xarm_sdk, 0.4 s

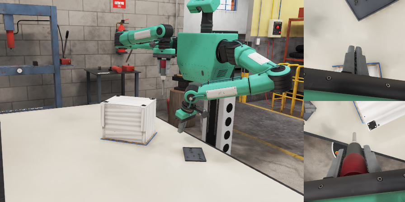R 437 67 362, 0 0 -100, 34 -94 0, 36. L 469 254 94, -1 -33 -94, 99 16 -6, 2. Base. Camera 1371 1210 559, -58 -78 -24, -80 60 2
right.set_servo_cartesian([436.7, 66.7, 362.2, -180.0, -0.2, 20.2])
right.set_gripper_position(278)
left.set_servo_cartesian([469.5, 253.8, 93.7, -176.1, 19.0, 100.2])
left.set_gripper_position(14)
base.move(0.0, 0.0, 0.0)

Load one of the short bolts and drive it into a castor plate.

right.set_servo_cartesian([433.3, 76.7, 349.8, -179.5, -0.5, 23.7])
right.set_gripper_position(207)
left.set_servo_cartesian([453.4, 171.2, 138.0, -174.5, 45.2, 97.0])
left.set_gripper_position(0)
